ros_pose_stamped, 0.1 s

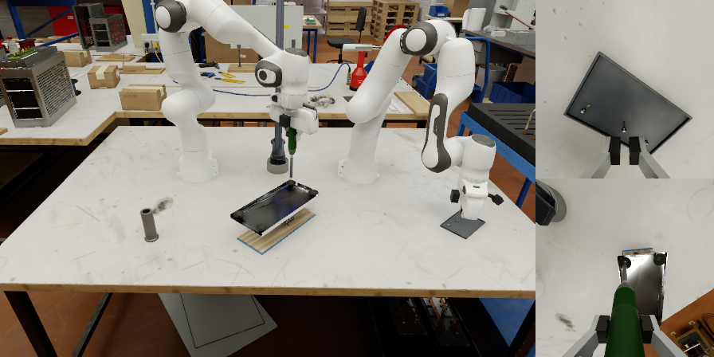R 293 46 299, 0 0 -100, 73 68 0, 31. L 396 662 50, 2 4 -100, 97 -26 1, 9. Camera 1457 -22 805, -86 -1 -51, -2 100 0
right_pose: {position: {x: 0.2934, y: 0.0457, z: 0.2995}, orientation: {x: -0.397, y: -0.918, z: -0.001, w: 0.001}}
right_gripper: {position: 0.0306}
left_pose: {position: {x: 0.3961, y: 0.6617, z: 0.0497}, orientation: {x: -0.792, y: -0.610, z: -0.021, w: 0.011}}
left_gripper: {position: 0.0087}

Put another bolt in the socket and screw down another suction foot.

right_pose: {position: {x: 0.2934, y: 0.0456, z: 0.2985}, orientation: {x: -0.397, y: -0.918, z: -0.001, w: 0.001}}
right_gripper: {position: 0.0205}
left_pose: {position: {x: 0.3962, y: 0.6616, z: 0.0497}, orientation: {x: -0.792, y: -0.610, z: -0.021, w: 0.012}}
left_gripper: {position: 0.0094}
